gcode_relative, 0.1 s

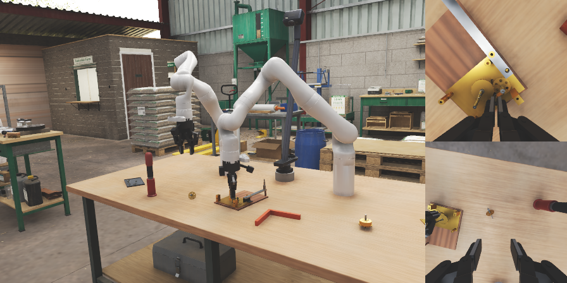R 478 -250 992, 0 0 -100, 16 -99 0, 49. L 455 -10 819, -1 0 -100, 71 70 0, 3. Camera 1568 829 1297, -75 -63 -18, -64 77 -5

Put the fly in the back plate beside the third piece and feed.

T2 G91 G1 X0.0 Y0.0 Z0.0 A0.0 B0.0 C0.0 S18.3
